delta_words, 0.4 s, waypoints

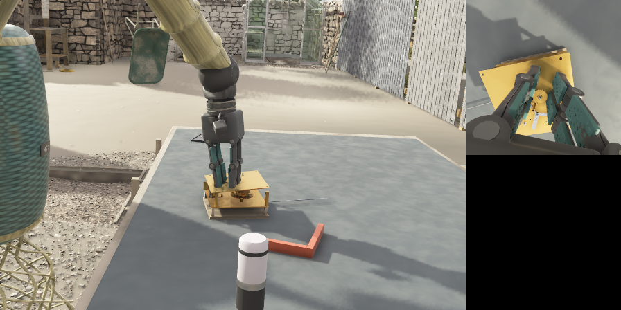R 3 343 1091, 12 99 -3, -93 12 33, 21. Camera 428, 1 26 97, 100 -5 0

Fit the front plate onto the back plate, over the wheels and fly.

R right 1 down 2 tipnear 1 tipleft 1 close 11
